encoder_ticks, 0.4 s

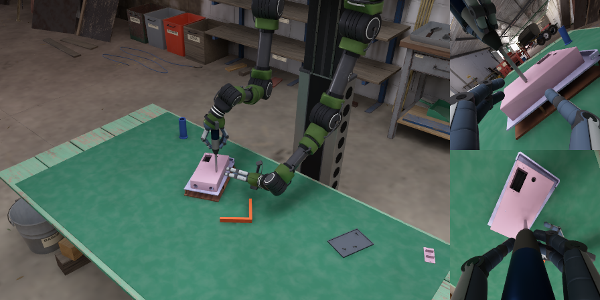R joints -17 4 110 -28 -85 -139, 519 -142 228, -1 0 -100, -87 49 1, 26, tips 0 -22 145, 12 21 146, -12 21 146. L joints -9 15 43 63 -82 -65, 494 -70 98, 27 -96 -3, -72 -18 -67, 65, tips 0 41 145, 12 -41 147, -12 -40 146. Torso joints 734. Base. Camera 1633 961 1231, -61 -57 -55, -68 73 -1
1857,2096,3304,1734,1077,470,26,0,-22,145,12,21,146,-12,21,146,1946,2220,2542,2763,1114,1304,65,0,41,145,12,-41,147,-12,-40,146,734,0,0,2048

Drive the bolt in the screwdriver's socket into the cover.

1858,2096,3304,1734,1078,470,11,0,-3,138,12,5,140,-12,4,139,1946,2222,2540,2763,1114,1303,65,0,42,145,12,-40,146,-12,-40,146,734,0,0,2048
